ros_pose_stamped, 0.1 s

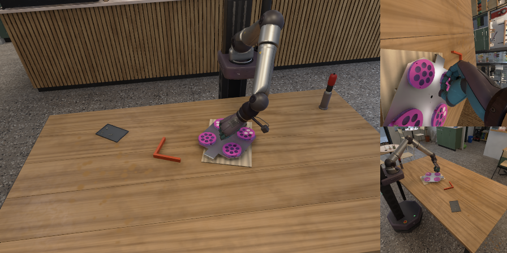R 559 -178 81, -48 -6 -87, 39 -91 -15, 0, tips 18 38 106, 19 51 108, 7 43 72, -10 41 64, -21 39 58. Base. Camera 1454 -401 877, -78 5 -62, 10 99 -4
pose: {position: {x: 0.5586, y: -0.1784, z: 0.0813}, orientation: {x: -0.944, y: -0.214, z: 0.249, w: 0.023}}
gripper: {position: 0.0000}
thumb: {thumb_x: 0.0176, thumb_y: 0.0385, thumb_z: 0.1061}
index: {index_x: 0.0192, index_y: 0.0510, index_z: 0.1079}
middle: {middle_x: 0.0065, middle_y: 0.0429, middle_z: 0.0716}
ring: {ring_x: -0.0099, ring_y: 0.0406, ring_z: 0.0643}
little: {little_x: -0.0214, little_y: 0.0394, little_z: 0.0578}
base: {forward: 0.0000, left: 0.0000, turn_left: 0.000}

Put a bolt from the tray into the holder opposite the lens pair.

pose: {position: {x: 0.5532, y: -0.1513, z: 0.0842}, orientation: {x: -0.945, y: -0.156, z: 0.285, w: -0.029}}
gripper: {position: 0.0003}
thumb: {thumb_x: 0.0177, thumb_y: 0.0396, thumb_z: 0.1052}
index: {index_x: 0.0192, index_y: 0.0501, index_z: 0.1074}
middle: {middle_x: 0.0064, middle_y: 0.0432, middle_z: 0.0712}
ring: {ring_x: -0.0100, ring_y: 0.0406, ring_z: 0.0639}
little: {little_x: -0.0209, little_y: 0.0393, little_z: 0.0573}
base: {forward: 0.0000, left: 0.0001, turn_left: 0.000}
